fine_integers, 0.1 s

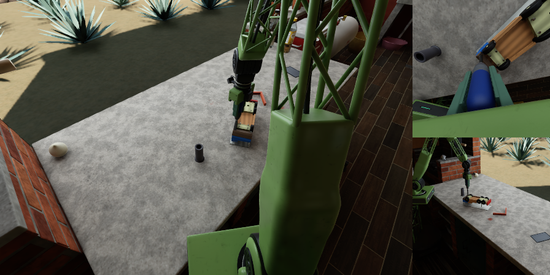R 625 -46 197, -1 0 -100, 61 -79 -1, 33. Base. Head -8 48. Camera 18 184 740, 66 -9 -74, -14 -99 0
62548,-4560,19704,-29695,-10049,136,3264,0,0,0,-1381,8382

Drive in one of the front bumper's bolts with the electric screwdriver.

62613,-4591,19352,-29732,-10061,109,0,0,0,0,-1363,8384
